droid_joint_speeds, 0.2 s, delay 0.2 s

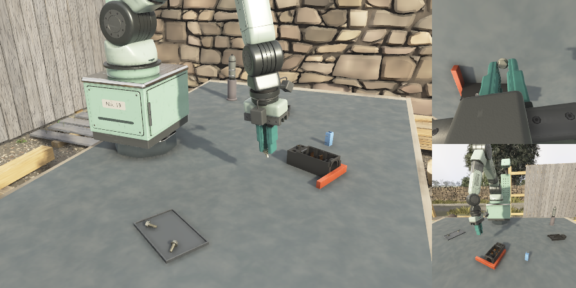R joints 4 44 -9 119 41 18 54, 423 -88 101, 8 9 -99, -97 22 -6, 14. Camera 638 -919 476, -36 84 -40, 92 39 -1

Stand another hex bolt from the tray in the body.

[-1.01, 0.23, -0.52, -0.32, -0.43, 0.27, 0.52, 0.91]
